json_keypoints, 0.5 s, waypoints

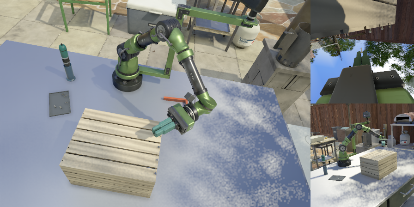R 460 198 260, 64 -76 -11, 77 64 -3, 6. Camera 820 168 840, -64 1 -77, -13 98 12
{"arm": {"points": [383.4, 289.9, 272.8, 449.9, 189.9, 260.4, 469.8, 206.6, 259.8]}}

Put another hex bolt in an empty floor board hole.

{"arm": {"points": [363.8, 331.5, 235.5, 441.4, 239.4, 235.2, 455.6, 253.5, 235.2]}}
